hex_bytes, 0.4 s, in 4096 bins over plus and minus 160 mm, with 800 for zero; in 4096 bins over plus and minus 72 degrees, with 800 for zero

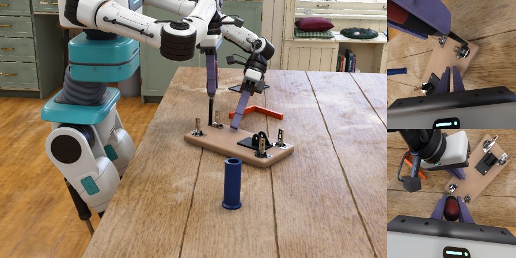R 64 468 1559, 6 100 -1, -19 0 -98, 32. L 134 576 1512, -34 81 -47, 1 51 86, 9. Base. Camera 619, 0 36 93, 100 -1 0

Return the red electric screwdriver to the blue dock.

7FF7FE813800800800FFF800800800800800800ECC800800800
